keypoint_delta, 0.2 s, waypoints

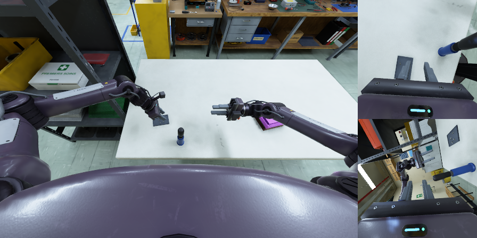R 176 489 332, -100 1 0, 1 97 -23, 26. L -91 596 365, 41 90 10, 24 0 -97, 35. Base. Head 0 60. Camera 749, 0 87 50, 100 0 0

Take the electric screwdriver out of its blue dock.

R501501500500499501500499501 L501500500499500500499500500 B498511500 E500500
